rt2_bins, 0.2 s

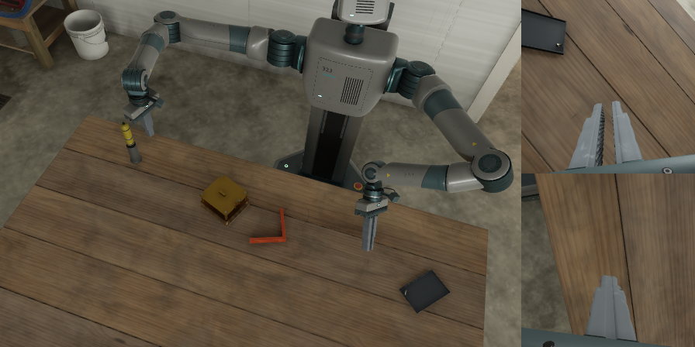R 443 -623 217, 0 0 -100, 95 -30 0, 0. L 578 237 114, 65 19 -73, 70 -53 49, 12. Base. Camera 1308 65 1468, -54 -16 -82, -32 95 2

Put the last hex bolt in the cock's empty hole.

0 128 128 128 128 128 128 254 135 163 118 161 130 103 231 128 128 128
